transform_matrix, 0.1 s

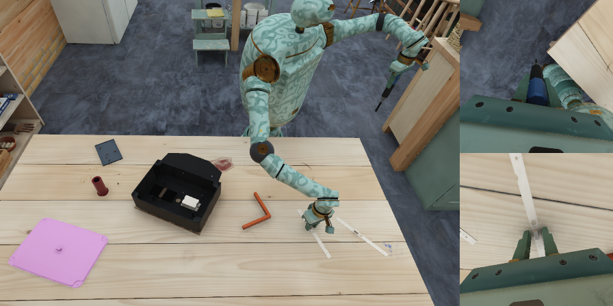R 543 -393 15, -1 -3 -100, -40 -92 3, 24. L 444 310 320, 0 0 -100, -26 -97 0, 27. Base. Camera 629 -1043 1083, -42 50 -76, 73 68 4
right matrix: 0.917 -0.399 -0.006 0.543 -0.399 -0.916 -0.029 -0.393 0.006 0.029 -1.000 0.015; gripper: 0.024
left matrix: 0.967 -0.255 0.003 0.444 -0.255 -0.967 0.002 0.310 0.002 -0.003 -1.000 0.320; gripper: 0.027
base: 0.000 0.000 0.000

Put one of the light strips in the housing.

right matrix: 0.917 -0.399 -0.005 0.543 -0.399 -0.916 -0.029 -0.394 0.006 0.028 -1.000 0.015; gripper: 0.000
left matrix: 0.967 -0.255 0.004 0.444 -0.255 -0.967 0.003 0.310 0.003 -0.004 -1.000 0.321; gripper: 0.000
